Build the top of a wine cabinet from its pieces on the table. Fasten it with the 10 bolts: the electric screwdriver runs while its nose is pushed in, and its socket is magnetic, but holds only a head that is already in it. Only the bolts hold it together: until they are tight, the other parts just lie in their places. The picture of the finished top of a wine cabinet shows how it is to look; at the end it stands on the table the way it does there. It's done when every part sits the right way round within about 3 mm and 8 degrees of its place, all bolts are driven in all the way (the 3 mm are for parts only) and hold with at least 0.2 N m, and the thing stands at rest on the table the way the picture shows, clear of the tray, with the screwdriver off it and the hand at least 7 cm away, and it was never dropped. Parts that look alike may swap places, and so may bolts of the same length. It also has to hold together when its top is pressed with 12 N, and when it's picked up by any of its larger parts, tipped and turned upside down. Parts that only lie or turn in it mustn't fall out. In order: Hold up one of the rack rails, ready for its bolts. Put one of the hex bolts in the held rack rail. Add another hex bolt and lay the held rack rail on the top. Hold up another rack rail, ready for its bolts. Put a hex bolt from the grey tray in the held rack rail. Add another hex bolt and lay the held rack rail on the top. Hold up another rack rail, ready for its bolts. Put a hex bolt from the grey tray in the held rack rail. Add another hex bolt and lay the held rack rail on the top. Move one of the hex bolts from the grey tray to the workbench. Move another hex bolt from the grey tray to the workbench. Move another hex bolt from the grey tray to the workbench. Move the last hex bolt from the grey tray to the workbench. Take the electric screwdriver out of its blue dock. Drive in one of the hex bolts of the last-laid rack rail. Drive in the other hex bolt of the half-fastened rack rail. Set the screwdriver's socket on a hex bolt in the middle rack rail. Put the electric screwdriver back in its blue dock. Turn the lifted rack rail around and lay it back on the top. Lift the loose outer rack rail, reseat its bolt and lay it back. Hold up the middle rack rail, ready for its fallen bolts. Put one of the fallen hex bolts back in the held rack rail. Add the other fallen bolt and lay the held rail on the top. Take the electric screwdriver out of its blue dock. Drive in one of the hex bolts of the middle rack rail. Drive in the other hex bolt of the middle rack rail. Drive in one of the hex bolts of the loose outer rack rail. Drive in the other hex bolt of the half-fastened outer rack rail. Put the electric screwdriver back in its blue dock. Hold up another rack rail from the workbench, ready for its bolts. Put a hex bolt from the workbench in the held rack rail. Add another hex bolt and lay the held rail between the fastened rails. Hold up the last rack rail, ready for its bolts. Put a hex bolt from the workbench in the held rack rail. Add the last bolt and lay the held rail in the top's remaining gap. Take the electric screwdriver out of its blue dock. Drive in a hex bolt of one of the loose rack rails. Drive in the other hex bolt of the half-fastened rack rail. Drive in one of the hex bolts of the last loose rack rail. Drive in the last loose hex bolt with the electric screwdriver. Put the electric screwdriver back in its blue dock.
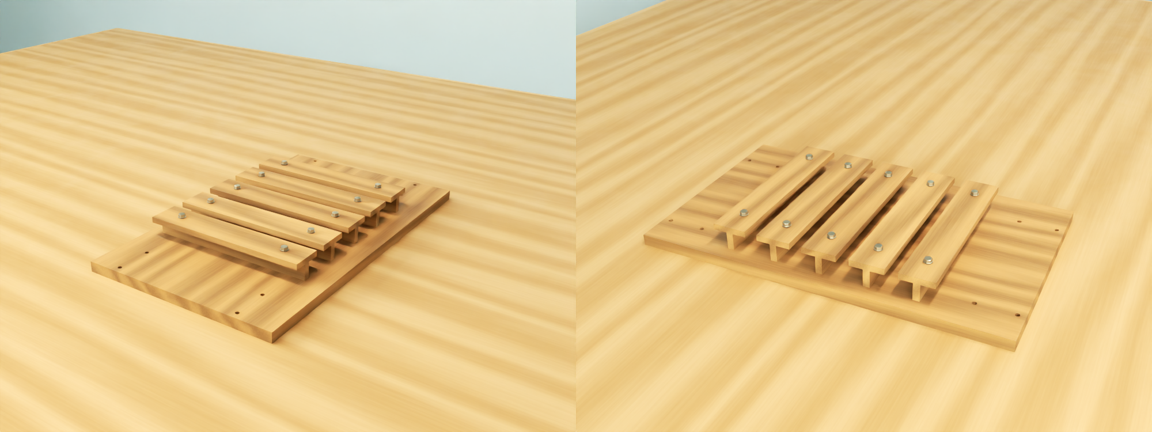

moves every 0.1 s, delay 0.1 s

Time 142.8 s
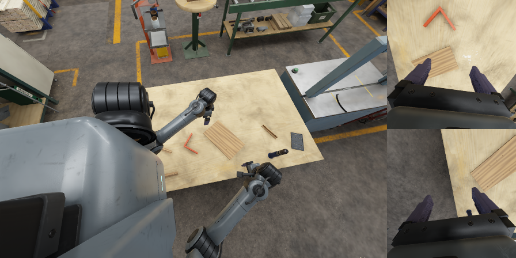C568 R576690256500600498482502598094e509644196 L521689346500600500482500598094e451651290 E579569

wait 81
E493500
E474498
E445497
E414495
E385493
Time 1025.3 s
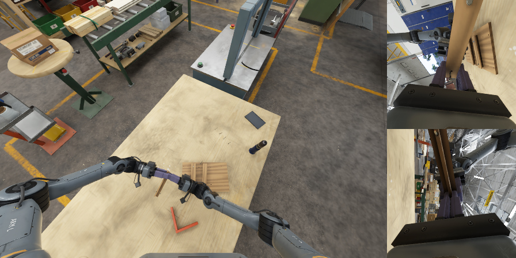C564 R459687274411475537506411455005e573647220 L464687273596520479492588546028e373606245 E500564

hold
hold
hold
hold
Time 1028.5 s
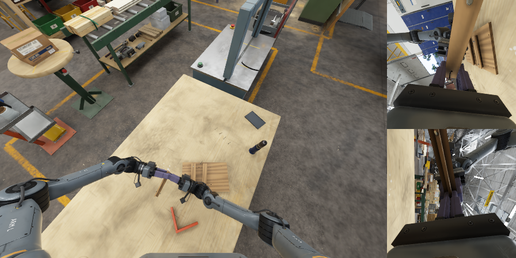C564 R459687274411475537506411455005e573647220 L464687273596520479492588546028e373606245 E500564

hold
hold
hold
hold
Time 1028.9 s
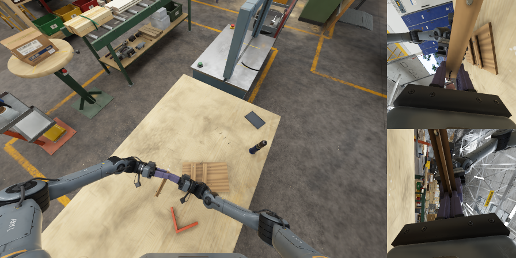C564 R459687274411475537506411455005e573647220 L464687273596520479492588546028e373606245 E500564

hold
hold
hold
hold
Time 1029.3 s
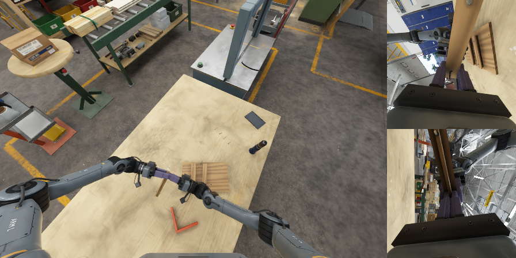C564 R459687274411475537506411455005e573647220 L464687273596520479492588546028e373606245 E500564

hold
hold
hold
hold
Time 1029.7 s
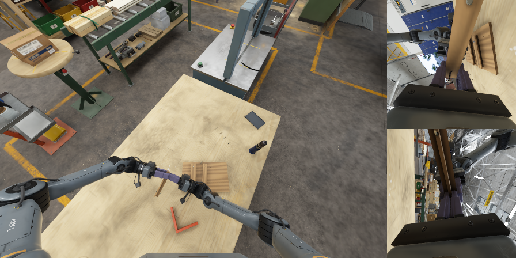C564 R459687274411475537506411455005e573647220 L464687273596520479492588546028e373606244 E500564

hold
hold
hold
hold
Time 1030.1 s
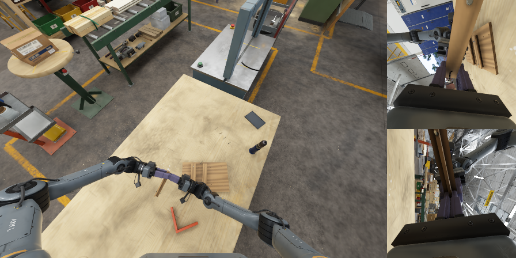C564 R459687274411475537506411455005e573647220 L464687273596520479492588546028e373606244 E500564

hold
hold
hold
hold
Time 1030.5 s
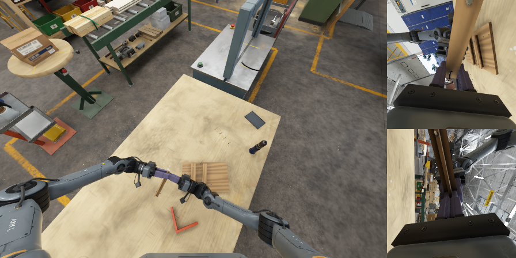C564 R459687274411475538506411455005e573647220 L464687273596520479492588546028e373606245 E500564

hold
hold
R494496503
hold
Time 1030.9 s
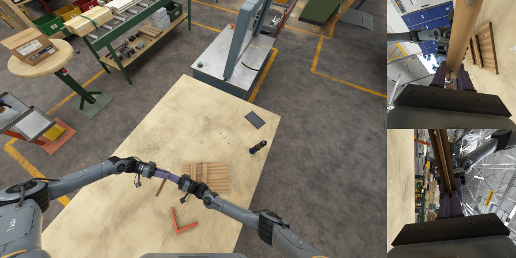C564 R459687274411475537506411455006e573647220 L464687273596520479492588546028e373606244 E500564

hold
hold
hold
hold
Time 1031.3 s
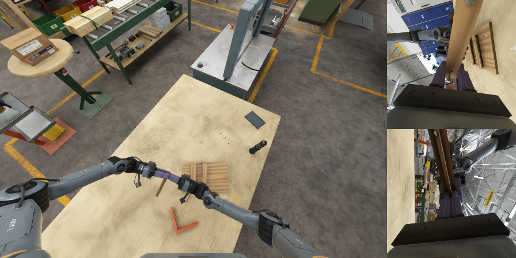C564 R459687274411475538506411455006e573647220 L464687273596520479492588546028e373606244 E500564

R494496503500500500490
hold
hold
hold
hold
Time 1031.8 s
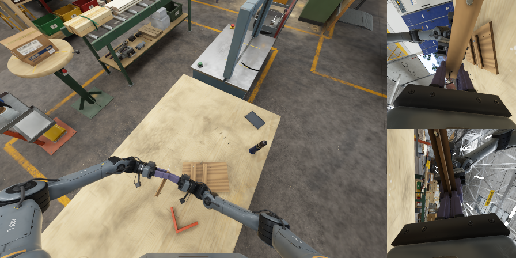C564 R459687274411476538505411455005e573647220 L464687273596519479492588546028e373606244 E500564

hold
hold
hold
hold
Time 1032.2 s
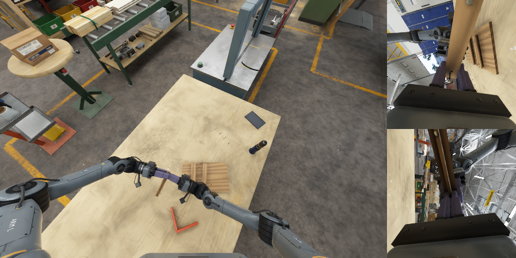C564 R459687274411476538505411455005e573647220 L464687273596519479492588546028e373606244 E500564

hold
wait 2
R495496503
R496497502
R497497502
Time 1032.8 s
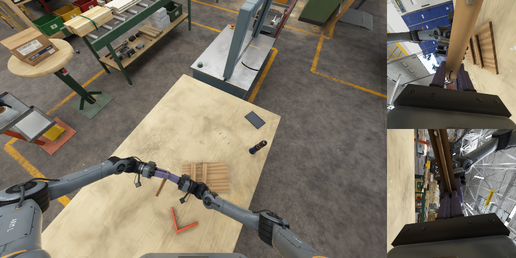C564 R459687274411476538505411455005e573647220 L464687273596519479492588546028e373606244 E500564

R497497501
R498498501
R498498501
R499498501
